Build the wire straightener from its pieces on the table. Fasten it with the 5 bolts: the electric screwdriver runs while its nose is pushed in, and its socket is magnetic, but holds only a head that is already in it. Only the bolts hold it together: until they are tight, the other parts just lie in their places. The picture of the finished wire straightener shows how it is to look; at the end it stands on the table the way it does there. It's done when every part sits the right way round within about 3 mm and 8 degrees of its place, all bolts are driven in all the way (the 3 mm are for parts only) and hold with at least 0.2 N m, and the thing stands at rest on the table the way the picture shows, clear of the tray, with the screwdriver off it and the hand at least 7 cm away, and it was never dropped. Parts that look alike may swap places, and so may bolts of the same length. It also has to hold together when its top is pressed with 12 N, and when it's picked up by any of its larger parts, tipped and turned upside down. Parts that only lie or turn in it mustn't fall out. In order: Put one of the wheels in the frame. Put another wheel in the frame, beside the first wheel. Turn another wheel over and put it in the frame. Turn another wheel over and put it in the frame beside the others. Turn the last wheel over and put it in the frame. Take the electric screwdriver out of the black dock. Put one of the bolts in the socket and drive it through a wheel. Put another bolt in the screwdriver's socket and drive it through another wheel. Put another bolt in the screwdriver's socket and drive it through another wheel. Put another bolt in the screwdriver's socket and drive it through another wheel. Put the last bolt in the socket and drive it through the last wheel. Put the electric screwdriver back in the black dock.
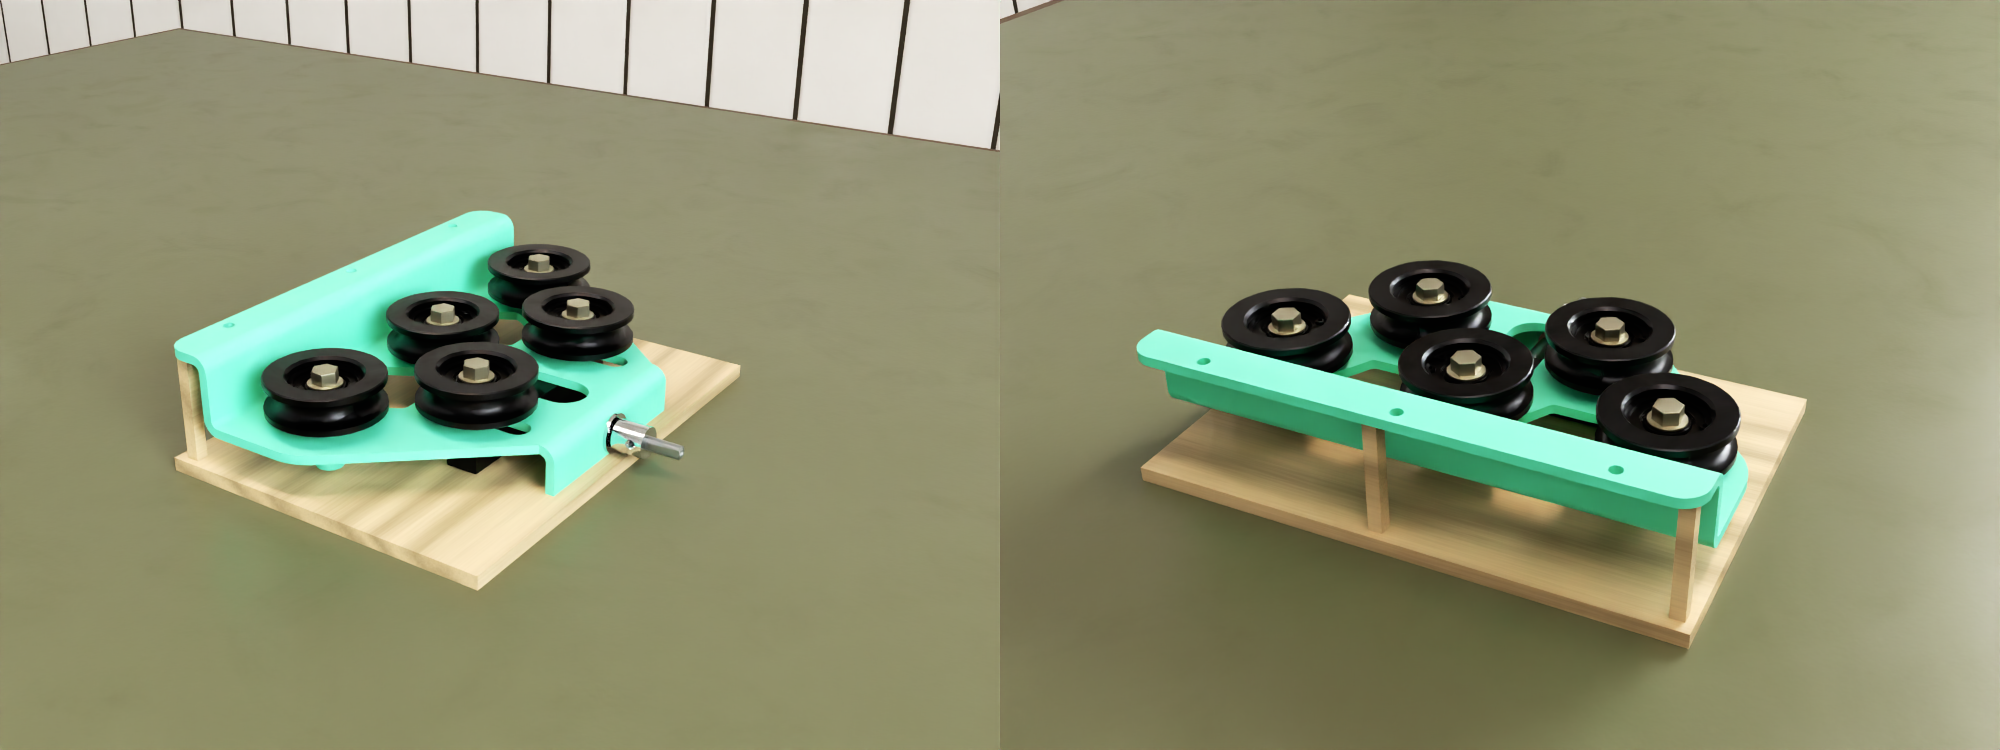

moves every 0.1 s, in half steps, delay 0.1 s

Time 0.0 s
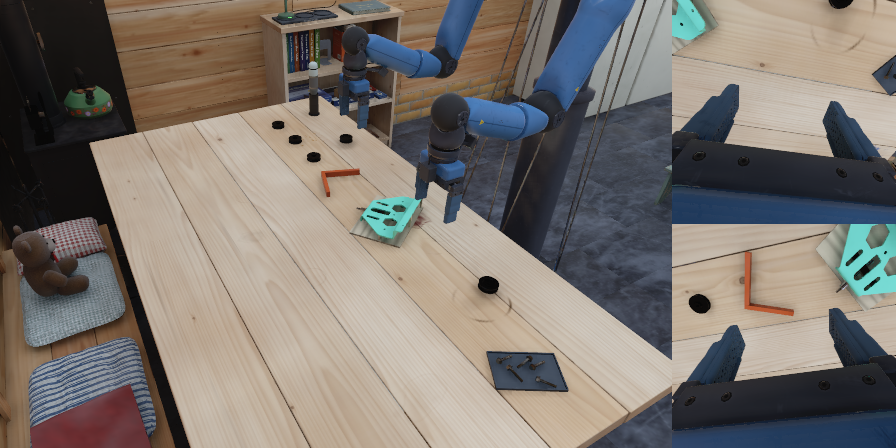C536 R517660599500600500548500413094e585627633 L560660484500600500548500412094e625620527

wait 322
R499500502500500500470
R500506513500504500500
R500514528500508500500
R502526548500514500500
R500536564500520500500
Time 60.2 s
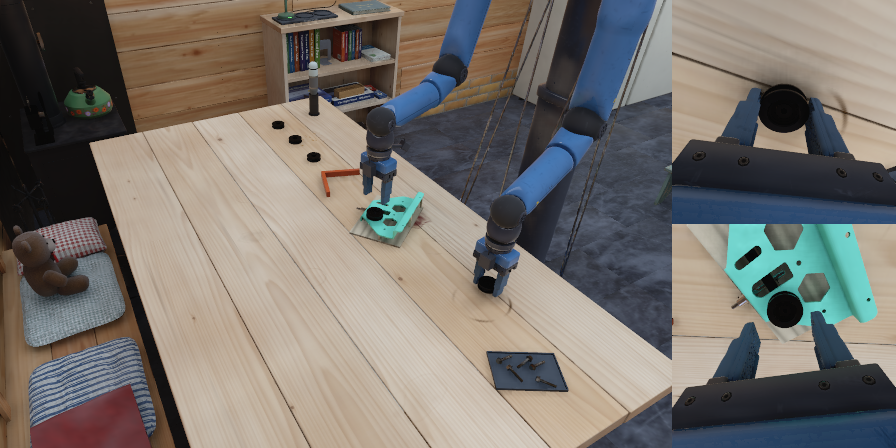C536 R533697550500600499568499427057e586625609 L600719482499600500562500422049e655631533

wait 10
L502490501
L502476501
L499452502500502500500
L500432504500506500500
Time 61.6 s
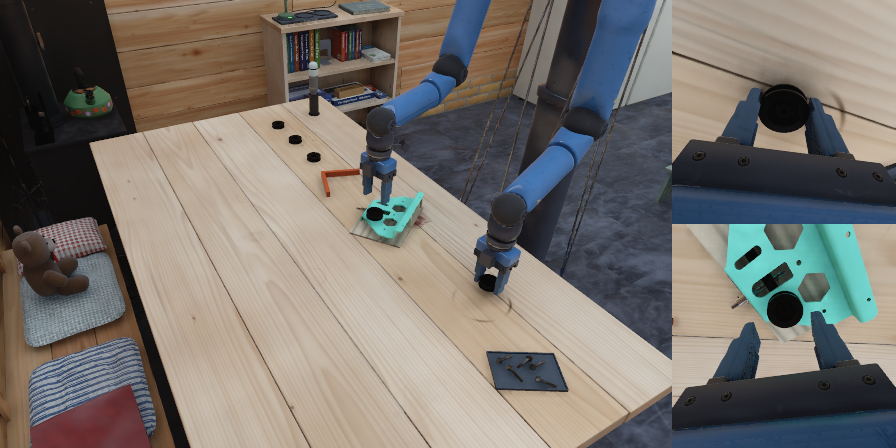C536 R533697550500600499568499427057e586625609 L600716482499600500562500422049e656631534

L498440510500520500500
L494462517501534498500
L492476523501544498500
L490482528500552500500
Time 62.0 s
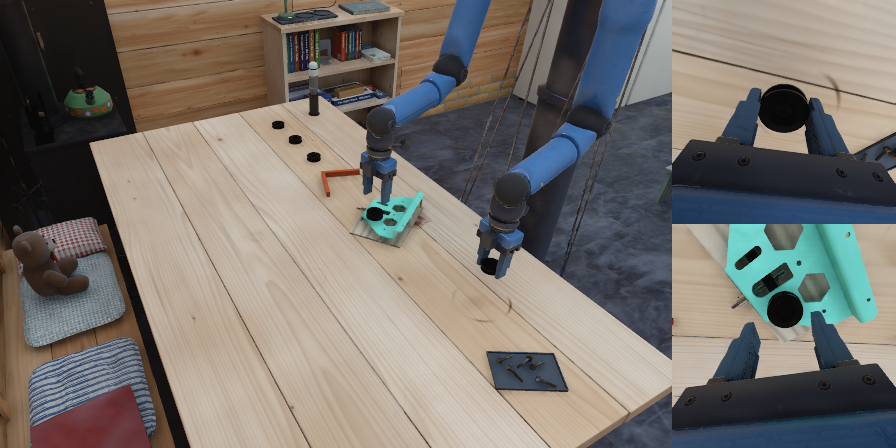C536 R533697550500600499568499427057e586625609 L600704484500600500550500413049e658631536

L490486528500558500500
L490486528500560500500
L489484530500558500500
L491484531500558500500
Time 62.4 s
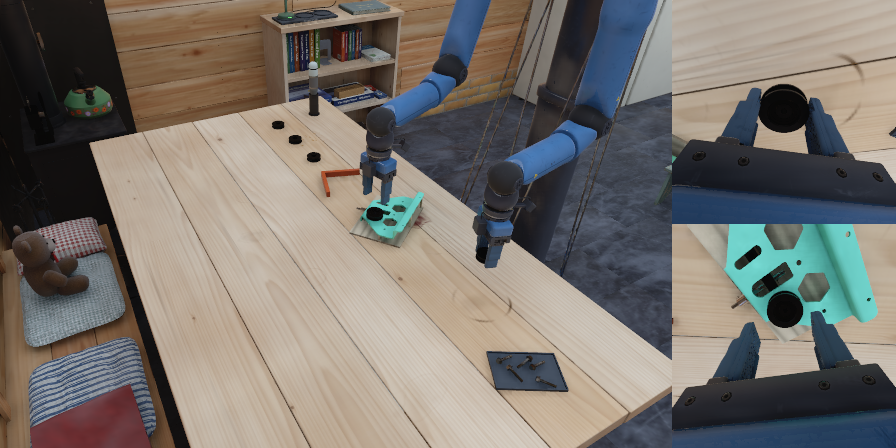C536 R533697550500600499568499427057e586625609 L597701490500600500508500400049e660631538

L491486529502558501500
L490486528502558501500
L490486528500560500500
L491486531500560500500
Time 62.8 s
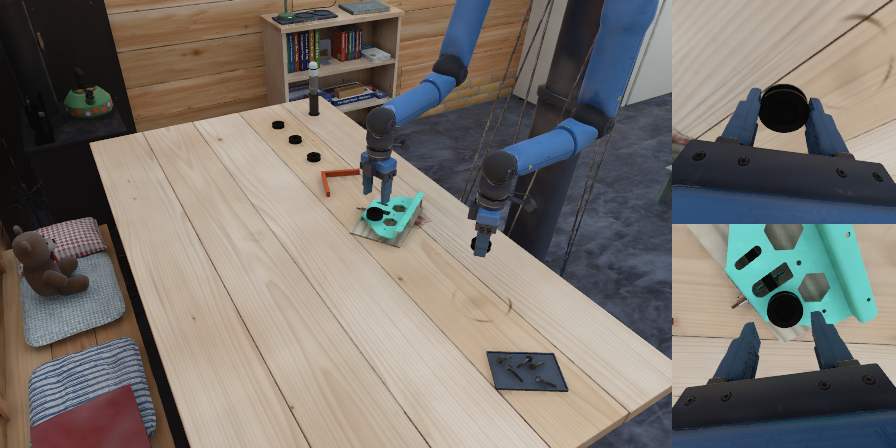C536 R533697550500600499568499427057e586625609 L595698497500600500464500407049e662631539

L491484531500558500500
L491486529500556500500
L493488525502552501500
L494488523502546501500
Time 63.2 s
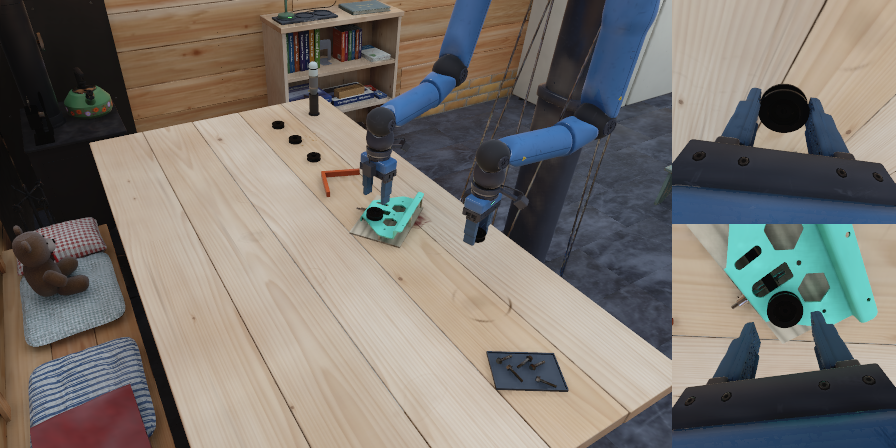C536 R533697550500600499568499427057e586625609 L593695503500600499426499433049e664631539

L493490519500538500500
L494492515500530500500
L496494511500522500500
L497496508500514500500
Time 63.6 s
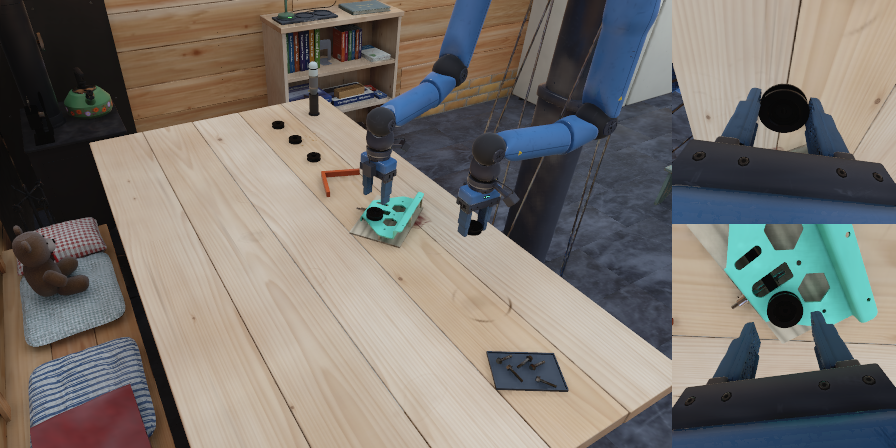C536 R533697550500600499568499427057e586625609 L591693508500600500409500458049e665631539

L499496504500506500500
hold
hold
hold
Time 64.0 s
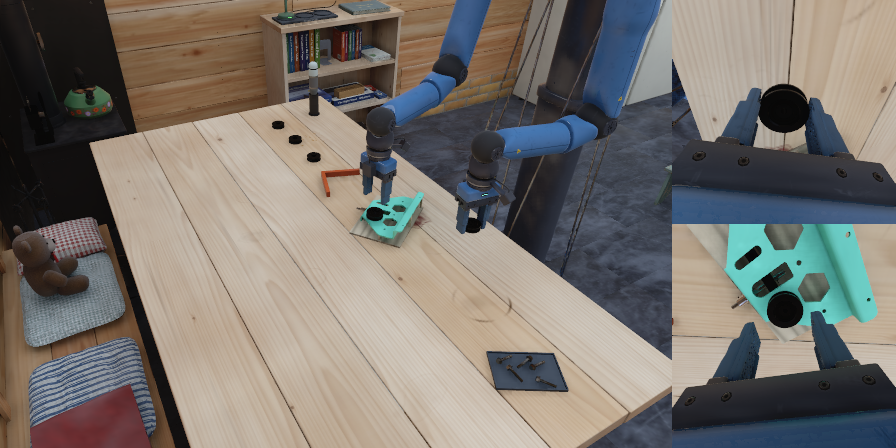C536 R533697550500600499568499427057e586625609 L591692509500600500407500464049e665631539

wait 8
L502500501500502500500 B501498500
B503490500
L499498502 B504479500
B506468500
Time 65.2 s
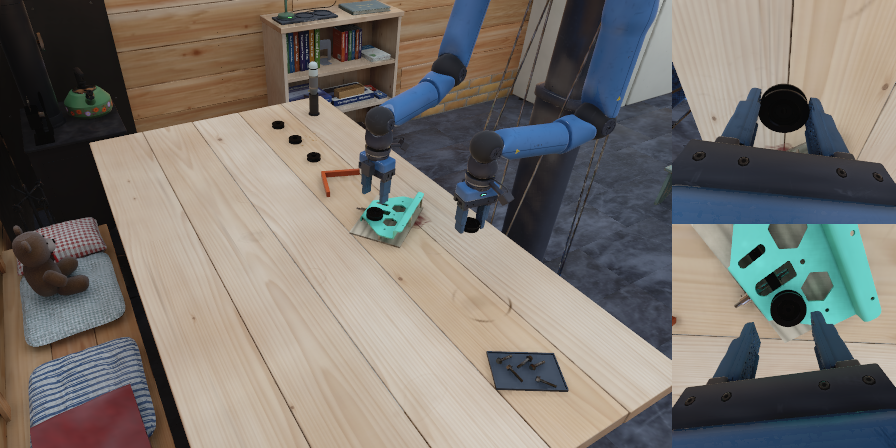C536 R532696552500600500568500427057e585625610 L589693510499600500406499465049e663631541

B509458500
B511450500
B511444500
B512440500
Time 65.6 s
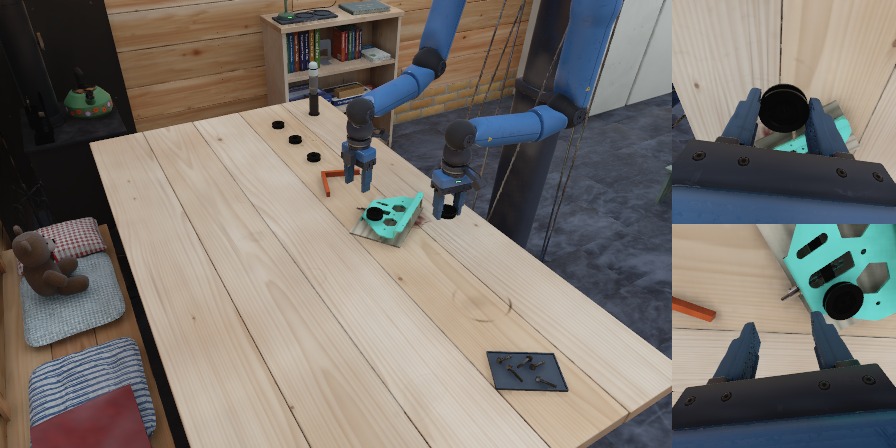C536 R518697568500600499568500427057e573625624 L576692526500600500406500465049e652631555

B512438500
B512438500
B512440500
B512444500
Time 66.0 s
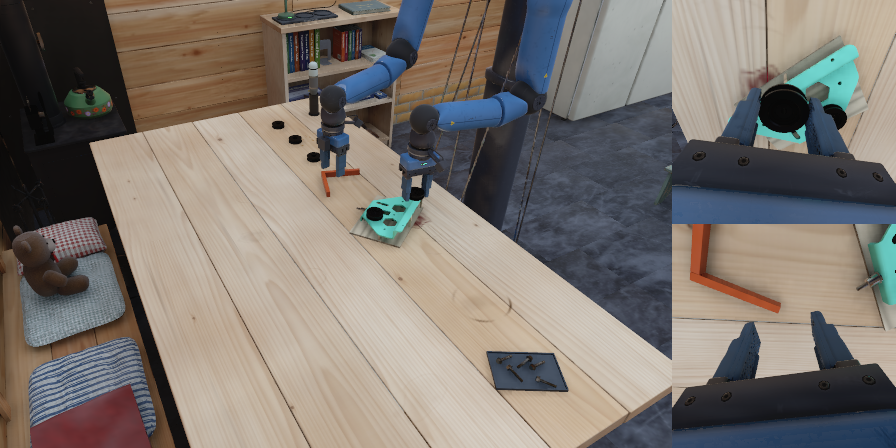C536 R500697589500600499568499427057e555625645 L557692548500600500406500465049e634631576

B510450500
B508457500
B507466500
B505477500
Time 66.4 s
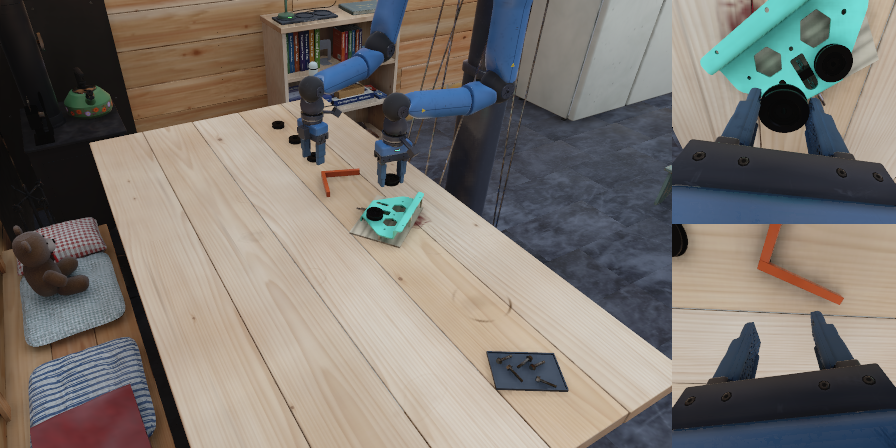C536 R485697606501600499568499427057e540625663 L543692565500600499406500465049e618631594

B502488500
hold
hold
hold
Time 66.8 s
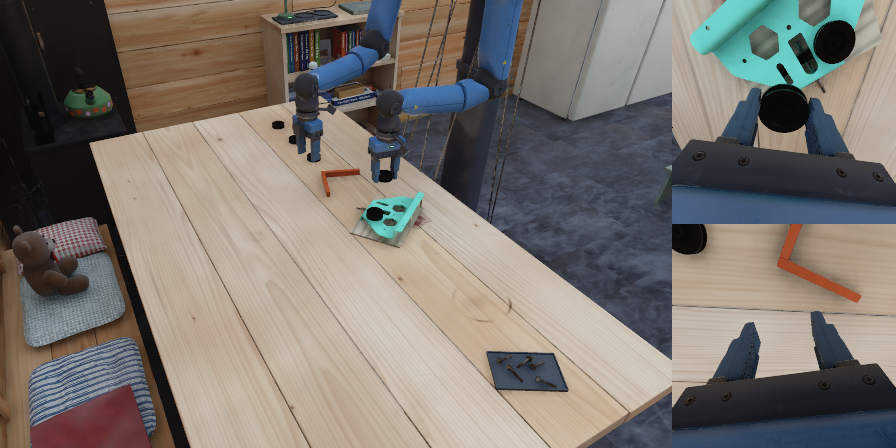C536 R482697610500600499568499427057e536625668 L540692568500600500406500465049e614631599

hold
hold
hold
hold
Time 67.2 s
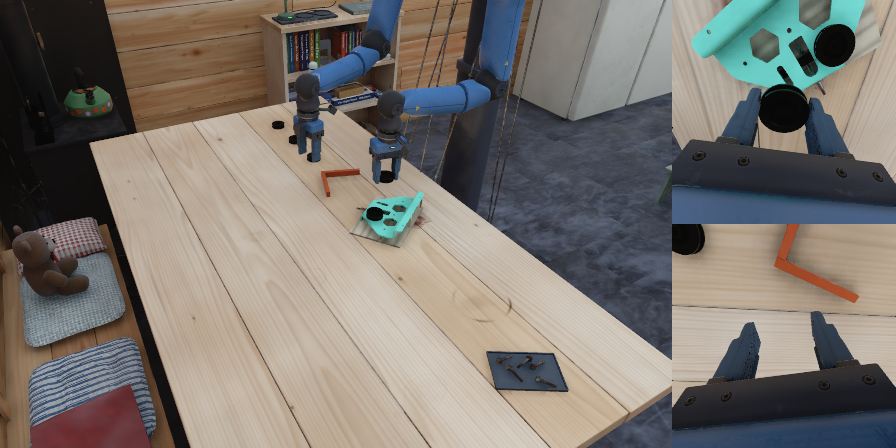C536 R483697609500600499568499427057e536625668 L540692568500600500406500465049e614631599

hold
hold
hold
hold
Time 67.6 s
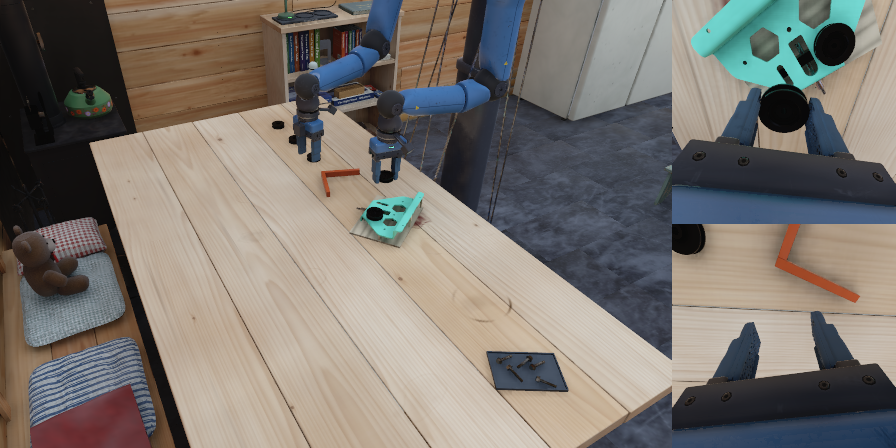C536 R483697609500600499568499427057e536625668 L540692568500600500406500465049e614631599

hold
hold
hold
hold
